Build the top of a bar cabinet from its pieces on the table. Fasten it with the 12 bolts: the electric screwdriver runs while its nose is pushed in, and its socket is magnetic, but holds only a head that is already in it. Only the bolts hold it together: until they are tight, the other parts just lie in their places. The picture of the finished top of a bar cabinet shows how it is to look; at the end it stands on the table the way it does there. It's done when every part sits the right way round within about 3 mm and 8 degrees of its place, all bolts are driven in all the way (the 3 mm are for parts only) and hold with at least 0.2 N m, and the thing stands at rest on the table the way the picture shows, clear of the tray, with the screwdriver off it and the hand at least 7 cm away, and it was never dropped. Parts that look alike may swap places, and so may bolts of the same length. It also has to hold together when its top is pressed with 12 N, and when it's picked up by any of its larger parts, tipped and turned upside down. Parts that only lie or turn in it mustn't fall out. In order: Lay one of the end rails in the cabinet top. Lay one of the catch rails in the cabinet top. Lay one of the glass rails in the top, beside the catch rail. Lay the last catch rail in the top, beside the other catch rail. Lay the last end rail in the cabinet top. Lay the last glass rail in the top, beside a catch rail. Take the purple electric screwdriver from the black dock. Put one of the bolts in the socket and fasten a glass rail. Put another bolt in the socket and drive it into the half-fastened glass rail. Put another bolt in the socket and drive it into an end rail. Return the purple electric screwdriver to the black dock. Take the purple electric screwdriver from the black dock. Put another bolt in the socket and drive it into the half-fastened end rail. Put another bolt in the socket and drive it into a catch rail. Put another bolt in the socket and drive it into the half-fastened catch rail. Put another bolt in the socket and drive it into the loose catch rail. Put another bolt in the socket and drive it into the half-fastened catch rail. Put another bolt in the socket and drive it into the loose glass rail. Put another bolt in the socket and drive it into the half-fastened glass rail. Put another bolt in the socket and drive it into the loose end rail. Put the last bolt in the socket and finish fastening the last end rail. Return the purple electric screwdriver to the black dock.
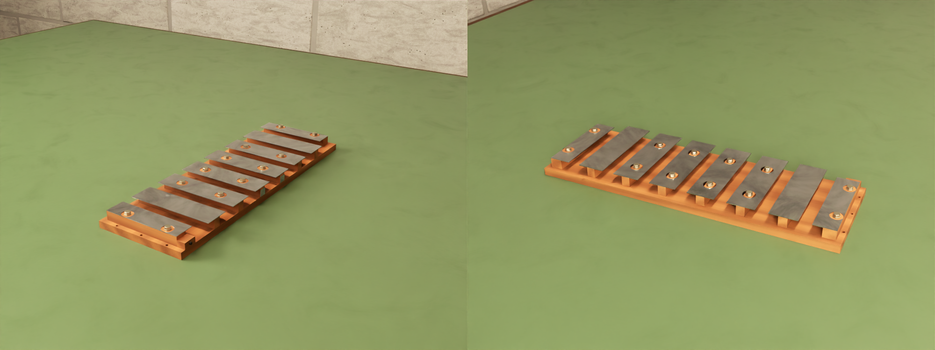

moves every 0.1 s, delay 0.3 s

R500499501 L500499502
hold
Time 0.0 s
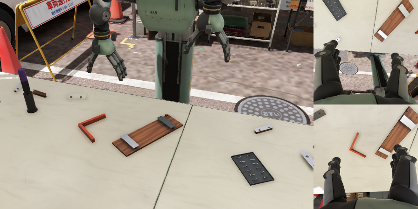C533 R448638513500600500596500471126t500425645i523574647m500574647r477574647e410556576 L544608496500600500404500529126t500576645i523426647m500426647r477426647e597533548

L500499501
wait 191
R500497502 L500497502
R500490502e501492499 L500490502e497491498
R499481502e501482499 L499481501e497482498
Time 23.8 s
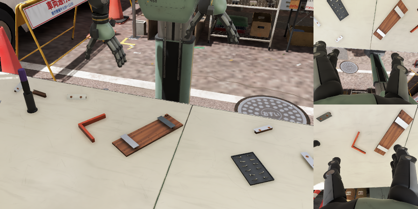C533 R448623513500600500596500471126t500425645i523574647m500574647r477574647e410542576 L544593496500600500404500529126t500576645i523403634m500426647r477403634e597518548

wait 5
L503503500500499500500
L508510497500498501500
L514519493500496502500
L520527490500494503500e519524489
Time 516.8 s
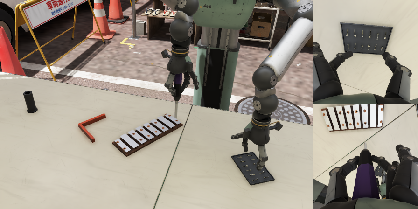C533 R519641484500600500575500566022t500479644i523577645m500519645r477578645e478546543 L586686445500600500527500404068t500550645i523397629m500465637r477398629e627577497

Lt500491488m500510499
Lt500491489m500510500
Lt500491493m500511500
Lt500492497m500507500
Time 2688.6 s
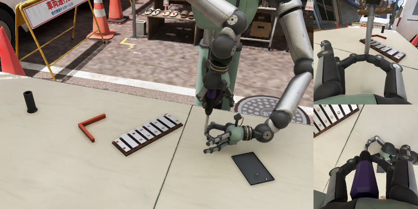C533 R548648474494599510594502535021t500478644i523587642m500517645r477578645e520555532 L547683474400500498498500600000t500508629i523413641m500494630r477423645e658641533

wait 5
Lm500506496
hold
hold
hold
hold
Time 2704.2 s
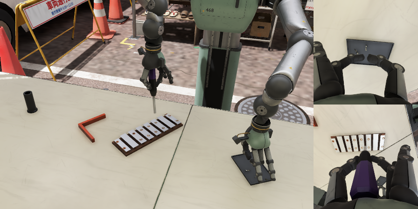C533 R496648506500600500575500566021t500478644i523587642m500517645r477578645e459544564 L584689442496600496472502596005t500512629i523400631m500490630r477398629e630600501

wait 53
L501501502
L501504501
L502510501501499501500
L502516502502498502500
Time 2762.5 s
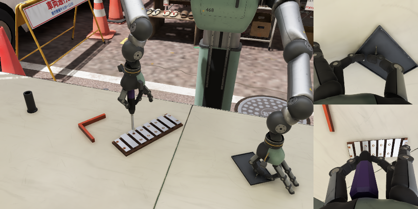C533 R475660490494599510576498565021t500479644i523587642m500517645r477578645e467556550 L597701437498600494422502562003t500511629i523397629m500490631r477397629e633612506

L501492508
L502487507m500499500
L503482506t500501500
L504479505m500499500e510487495
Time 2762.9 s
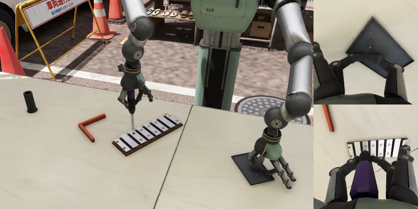C533 R475659490494599510576498565021t500479644i523587642m500517645r477578645e467556550 L596700441498600494422502562003t500511629i523397629m500491630r477397629e637615507

L504482505m500499500e510481492
L505488504t500501500
L503494503
hold
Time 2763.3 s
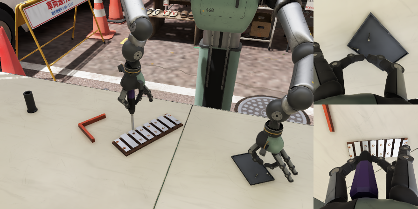C533 R475660490494599510576498565021t500479644i523587642m500517645r477578645e467556550 L597693443498600493422502562004t500512629i523397629m500490630r477397629e641613506

hold
hold
hold
hold
hold
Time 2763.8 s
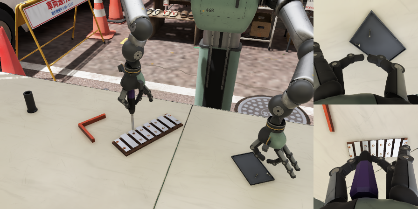C533 R475659490494599510576498565021t500479644i523587642m500517645r477578645e467556550 L598691444498600494422502562006t500513629i523397629m500489630r477397629e643610505

hold
hold
hold
hold
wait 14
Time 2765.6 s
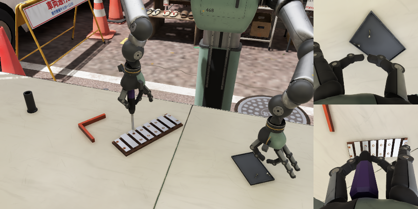C533 R475659490494599510576498565021t500479644i523587642m500517645r477578645e467556550 L598691444498600494422502562006t500513629i523397629m500489630r477397629e643610505

hold
hold
hold
hold
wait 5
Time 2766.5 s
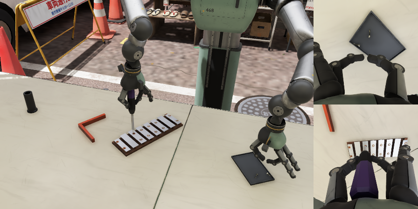C533 R475659490494599510576498565021t500479644i523587642m500517645r477578645e467556550 L598691444498600494422502562006t500513629i523397629m500489630r477397629e643610505

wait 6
Rm500466480
hold
hold
hold
hold
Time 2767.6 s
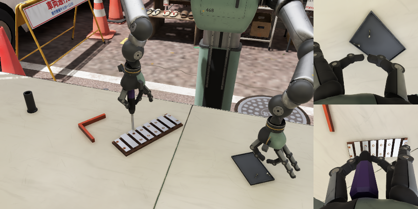C533 R475659490494599510576498565021t500479644i523587642m500517645r477578645e467556550 L598691444498600494422502562006t500513629i523397629m500489630r477397629e643610505

hold
hold
hold
Rm500466481
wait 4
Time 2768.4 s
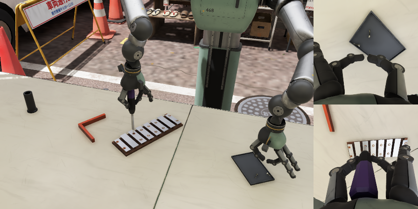C533 R475659490494599510576498565021t500479644i523587642m500517645r477578645e467556550 L598691444498600494422502562006t500513629i523397629m500489630r477397629e643610505

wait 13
L498499501500503501500t500499499m500502499r500501501
L496501498500508501500t500497499i500504503m500505498r500504503
L492506494500513500500t500496498i500506505m500506497r500506505
L489511490500517500500i500506505r500506505
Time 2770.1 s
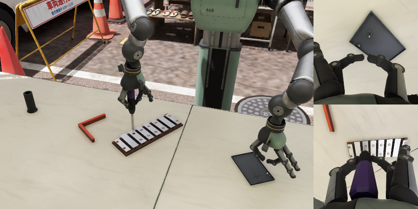C533 R475659490494599510576498565021t500479644i523587642m500517645r477578645e467556550 L598691444498600494422502563006t500513629i523397629m500489630r477397629e643610505

L488513490500518500500t500501501i500497497m500498502r500497497
L490513491499515500500i500495496
L493511495499510500500m500497502
L498506500
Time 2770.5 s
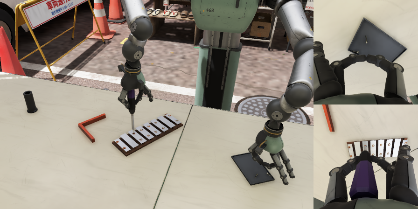C533 R475659490494599510576498565021t500479644i523587642m500517645r477578645e467556550 L594695440496600496437501578000t500510627i523403634m500494628r477403633e633607503

L500503502499501500500
hold
L501499503
hold
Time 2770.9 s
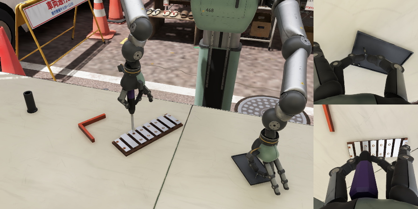C533 R475660490494599510576498565021t500479644i523587642m500517645r477578645e467556550 L591699437496600496448501585003t500511629i523397629m500491630r477398629e627606503

hold
hold
hold
hold
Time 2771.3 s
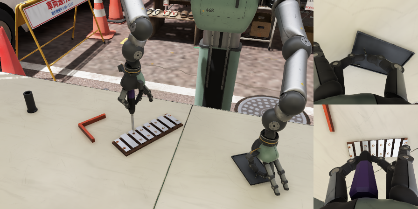C533 R475659490494599510576498565021t500479644i523587642m500517645r477578645e467556550 L591699437496600495448502585003t500511629i523397629m500491631r477398629e627607503

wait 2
L501499503
L501500503
hold
L501500502
L501501502
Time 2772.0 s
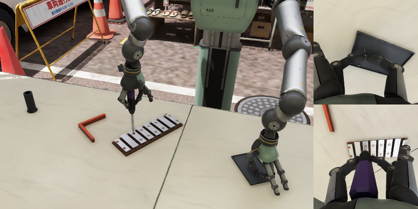C533 R475659490494599510576498565021t500479644i523587642m500517645r477578645e467556550 L591700437496600495448502585003t500511629i523397629m500491631r477398629e627607503

L501501502
L500501503
L500501503
L501501503
